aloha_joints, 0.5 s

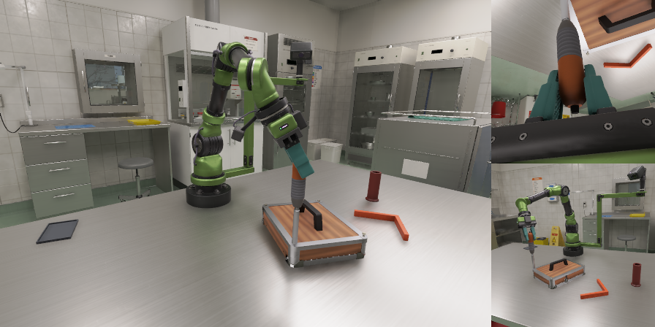R joints -5 21 -30 90 19 82 -114, 476 -42 238, 30 41 -86, -80 60 0, 30. Camera 826 -476 386, -76 60 -25, 62 79 1
[-0.090, 0.373, -0.518, 1.562, 0.338, 1.435, -1.989, 0.32]

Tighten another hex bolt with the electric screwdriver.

[-0.091, 0.377, -0.516, 1.579, 0.351, 1.410, -1.994, 0.21]
